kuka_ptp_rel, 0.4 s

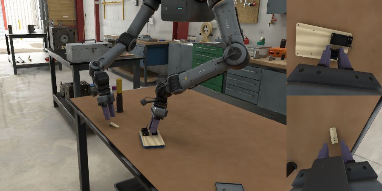R joints 30 7 -41 47 -62 -46 -33, 433 -68 56, -13 20 -97, 84 54 0, 38. L joints 1 37 -54 95 -19 -51 -123, 303 164 44, 24 -10 -97, -35 -94 1, 24. Torso joints 628. Base. Camera 944 1218 594, -47 -84 -29, -87 49 1

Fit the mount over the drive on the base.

L: PTP_REL {A1 0.06, A2 -0.12, A3 -0.45, A4 -0.57, A5 0.66, A6 0.40, A7 -0.31}
L: GRIP(15.5)
